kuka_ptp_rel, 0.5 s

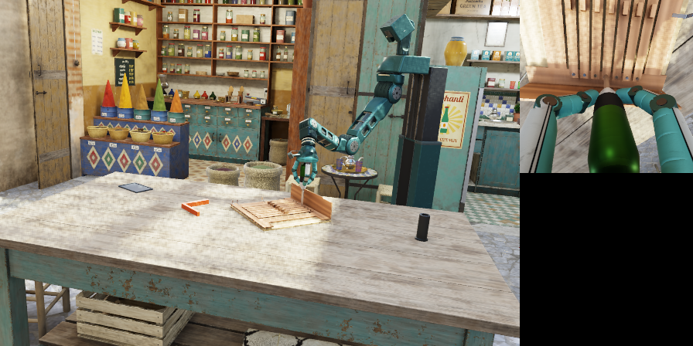R joints -23 38 80 32 -93 129, 543 257 130, 4 -2 -100, -13 -99 1, 23, tips 0 -19 151, 18 11 151, -18 10 150. Torso joints 641. Base. Camera 1077 2058 605, -18 -96 -23, -98 17 5

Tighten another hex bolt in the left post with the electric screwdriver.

GRIP(8.1)
